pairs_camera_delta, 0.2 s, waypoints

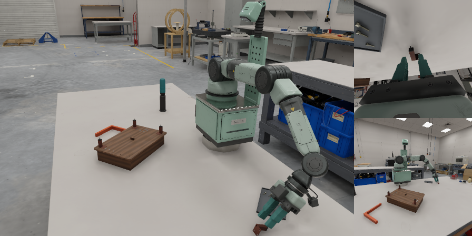R 280 316 871, -62 78 13, 27 37 -89, 30. Camera 659, 1 -93 -37

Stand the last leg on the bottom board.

position x=-2 y=+4 z=+1 rotation rx=-0.1 ry=-0.1 rz=-0.1
